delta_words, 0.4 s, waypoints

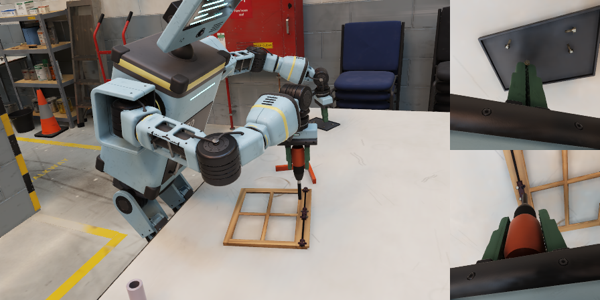R 153 561 1059, 0 100 1, -98 0 21, 38. L 393 721 1790, 9 100 2, -17 0 99, 2. Base. Camera 755, -5 42 91, 99 11 0

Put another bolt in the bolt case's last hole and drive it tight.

R up 2 near 1 tipaway 0 close 38 L up 2 near 4 tipaway 0 open 1 B499500500
